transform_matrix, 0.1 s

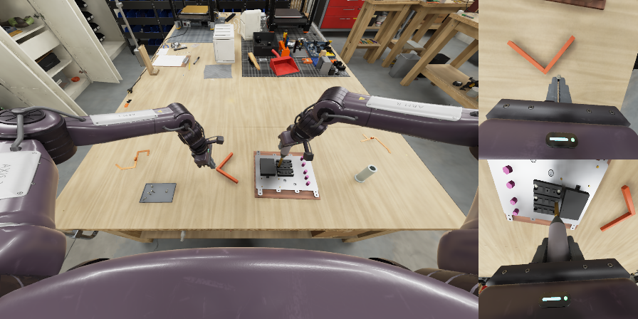R 561 -196 193, 36 10 -93, -26 97 0, 36. L 517 118 108, 0 -24 -97, -100 -1 1, 3. Base. Head 0 55. Camera 131 -1 711, 57 0 -82, 0 -100 0
right matrix: -0.897 -0.258 0.359 0.561 -0.238 0.966 0.100 -0.196 -0.373 0.004 -0.928 0.193; gripper: 0.036
left matrix: 0.006 -1.000 -0.005 0.517 -0.971 -0.005 -0.238 0.118 0.238 0.006 -0.971 0.108; gripper: 0.003
base: 0.000 0.000 0.000
head: -0.002 0.959

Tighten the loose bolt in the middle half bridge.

right matrix: -0.901 -0.241 0.360 0.560 -0.224 0.971 0.090 -0.204 -0.371 0.001 -0.928 0.220; gripper: 0.000
left matrix: -0.001 -1.000 -0.001 0.515 -0.971 0.002 -0.238 0.118 0.238 0.000 -0.971 0.108; gripper: 0.000
